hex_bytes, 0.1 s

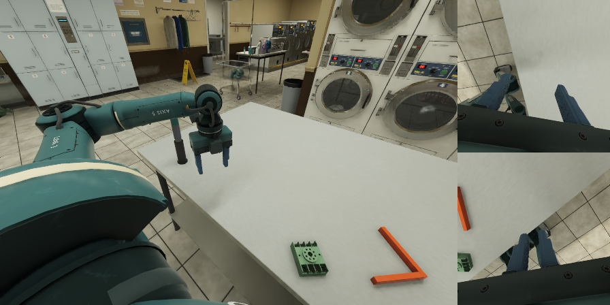R 438 332 -55, 0 100 0, 33 0 -94, 17. L -49 350 412, 1 100 0, 91 0 41, 72. Base. Head 43 36. Camera 513, 0 59 81, 100 0 0

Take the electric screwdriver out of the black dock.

800800800800800800D938DE7E27828098047615D8800800800800800
